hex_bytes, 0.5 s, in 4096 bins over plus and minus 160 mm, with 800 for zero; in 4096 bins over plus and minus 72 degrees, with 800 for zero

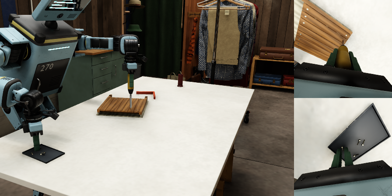R -456 553 1096, 0 100 0, 47 0 -89, 10. L -84 380 1531, 0 100 -1, 23 0 -97, 34. Base. Camera 1328, 0 29 96, 100 -2 0

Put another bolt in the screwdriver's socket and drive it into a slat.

800800800800800800E86816804827800800800C6E800800800
